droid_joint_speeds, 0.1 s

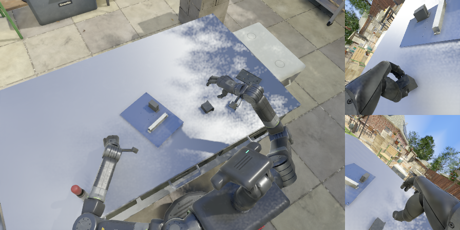R joints 33 46 -2 122 50 -75 14, 517 -291 256, 41 11 -91, 88 24 42, 67, tips 15 6 124, 23 88 125, 6 88 126, -10 40 66, -21 39 59. L joints 64 53 -71 97 49 -55 24, 562 267 49, 6 15 -99, -93 37 0, 24, tips 15 -28 124, 23 -67 125, 6 -67 125, -10 -43 56, -22 -42 51. Torso joints 252. Base. Camera 23 293 1244, 41 -28 -87, -50 -86 4

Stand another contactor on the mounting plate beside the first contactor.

[0.00, 0.00, 0.00, 0.00, 0.00, 0.00, 0.00, 0.30, 0.000, 0.000, 0.000, 0.000, 0.000, 0.000, 0.000, 0.000, 0.000, 0.000, 0.000, 0.000, 0.000, 0.000, 0.000, 0.10, 0.04, 0.05, 0.09, 0.10, -0.13, -0.03, 0.90, 0.000, 0.000, 0.000, 0.000, 0.000, 0.000, 0.000, 0.000, 0.000, 0.000, 0.000, 0.000, 0.000, 0.000, 0.000, 0.000, 0.000, 0.000, 0.00]
